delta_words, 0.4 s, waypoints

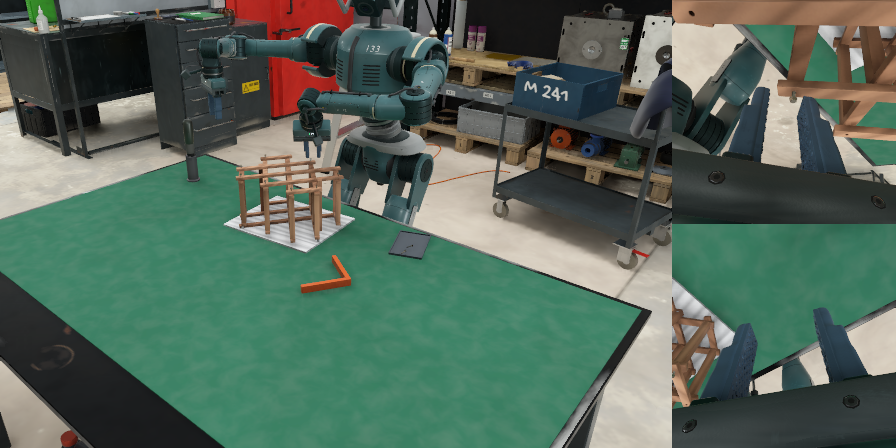R -394 541 1908, -1 100 0, -49 0 87, 46. L -67 616 1735, 1 89 45, -100 2 -1, 24. Base. Camera 821, 0 44 90, 100 -1 0

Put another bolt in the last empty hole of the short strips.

R right 0 L right 108 up 26 near 100 tipnear 24 cw 13 tipleft 3 B500500500
